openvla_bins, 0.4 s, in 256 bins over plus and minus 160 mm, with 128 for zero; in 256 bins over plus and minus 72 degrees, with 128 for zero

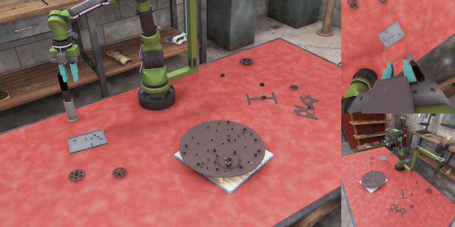R -376 -135 1348, 5 84 55, -100 3 5, 29. Camera 917, -6 -80 -59

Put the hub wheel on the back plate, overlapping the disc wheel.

146 198 98 131 108 115 86
